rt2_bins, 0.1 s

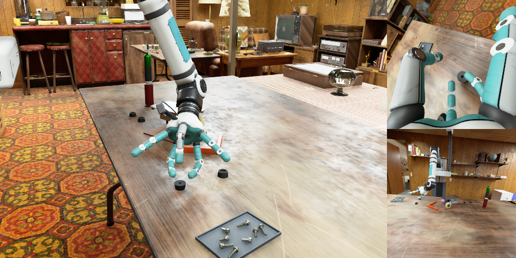R 502 -164 64, -41 -70 -59, 30 50 -81, 63, tips 0 -41 146, 110 -36 132, 23 31 146, -23 32 146, -110 -36 132. Base. Camera 230 -858 437, 38 86 -35, 92 -40 0

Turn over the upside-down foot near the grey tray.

0 128 128 128 128 128 128 150 128 128 128 128 128 128 128 128 128 128 128 128 128 128 128 128 128 128
